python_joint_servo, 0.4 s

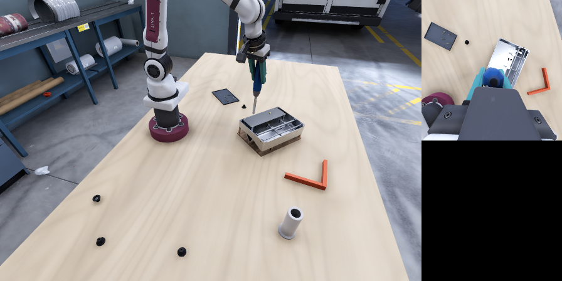R joints -3 3 116 8 60 -91, 347 98 250, 17 33 -93, 90 -44 1, 29. Camera 400 -648 591, -23 71 -66, 95 30 0
arm.servo_j([-0.055, 0.060, 2.028, 0.147, 1.053, -1.590])
arm.gripper.move(0.029)

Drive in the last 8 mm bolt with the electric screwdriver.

arm.servo_j([-0.008, 0.014, 2.073, 0.136, 1.122, -1.747])
arm.gripper.move(0.000)
